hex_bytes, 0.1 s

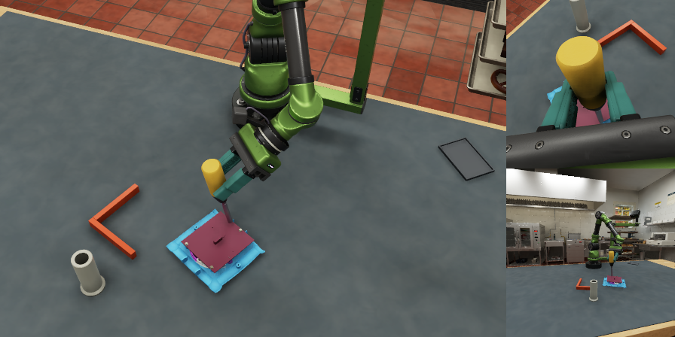R -65 834 682, -73 60 -33, -41 0 91, 37. Camera 993, 0 76 65, 100 0 0

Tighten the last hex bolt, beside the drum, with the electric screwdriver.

82F7F38657E77287EBB57
